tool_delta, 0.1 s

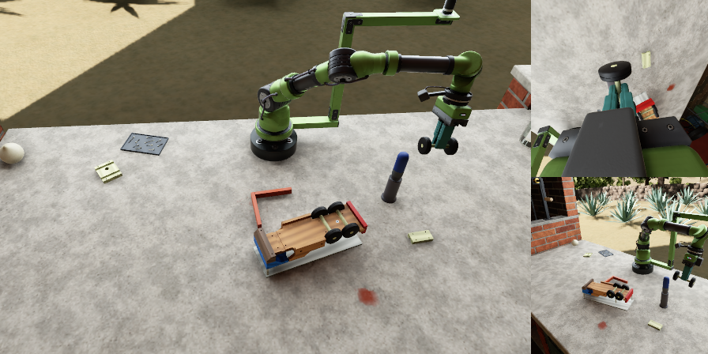R 495 701 823, -9 97 -23, 13 -21 -97, 9. Camera 1685, 0 71 70, 100 -1 0

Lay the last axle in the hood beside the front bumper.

R464536496503496511491
